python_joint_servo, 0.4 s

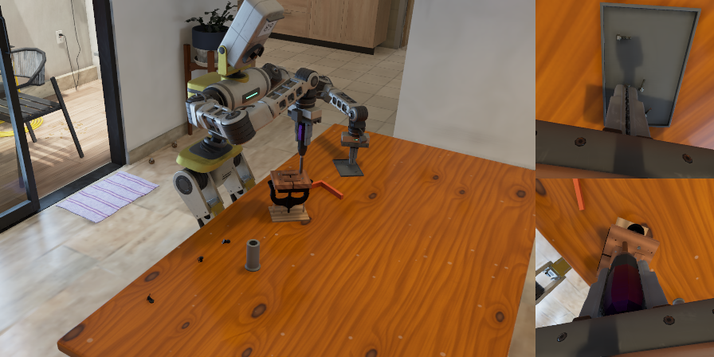R joints 100 34 -74 107 -76 108 5, 385 -111 279, 1 1 -100, 95 -32 0, 32. L joints 47 65 -58 104 -107 86 -28, 407 331 25, 0 -3 -100, -89 -46 2, 2. Torso joints 351. Base. Camera 1086 -1568 993, -44 77 -47, 86 51 3
right.servo_j([1.737, 0.595, -1.284, 1.871, -1.319, 1.882, 0.087])
right.gripper.move(0.032)
left.servo_j([0.828, 1.133, -1.017, 1.813, -1.862, 1.499, -0.483])
left.gripper.move(0.002)
torso.move(0.351)
base.move(0.000, 0.000, 0.000)

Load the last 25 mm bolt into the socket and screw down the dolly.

right.servo_j([1.726, 0.597, -1.290, 1.875, -1.325, 1.874, 0.085])
right.gripper.move(0.022)
left.servo_j([0.771, 1.153, -0.953, 1.877, -1.590, 1.413, -0.719])
left.gripper.move(0.000)
